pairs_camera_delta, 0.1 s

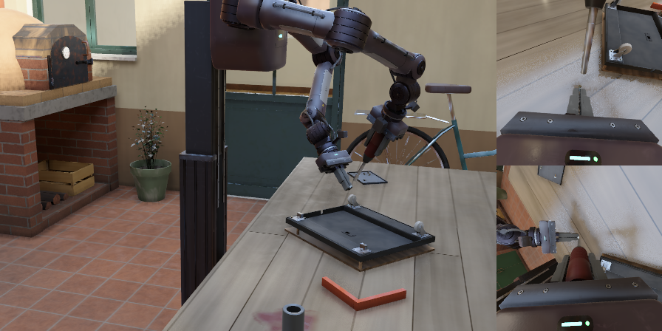R 377 -55 1768, -29 73 62, 59 65 -48, 35. L 319 66 1890, 40 83 -39, -81 12 -57, 2. Base. Camera 1367, 1 -97 -26

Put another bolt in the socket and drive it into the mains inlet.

R: position x=-1 y=+1 z=+0 rotation rx=+0.0 ry=+0.0 rz=-0.1 grip=-35 | L: position x=-1 y=+0 z=-2 rotation rx=+0.5 ry=+1.5 rz=-0.8 grip=-2 | base forward=+0 left=+0 turn_left=+0.0
